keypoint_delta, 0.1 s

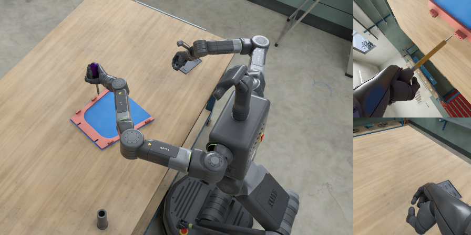R 168 1545 1446, -41 84 -35, -19 30 93, 0, tips 17 36 106, 19 58 108, 6 43 74, -10 40 66, -21 39 60. L -268 1423 1241, -99 15 3, -5 -13 -99, 0, tips 35 -62 103, 20 -35 71, 5 -34 71, -9 -29 67, -21 -28 66. Base. Camera 1631, 10 80 59, 99 -12 0

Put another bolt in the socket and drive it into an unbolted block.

R529498527500515538510512540t500500500i500500500m500500500r500500500l500500500 L481515510497489514499491513t499498499i502492485m500489484r499487482l499489482 B500500500
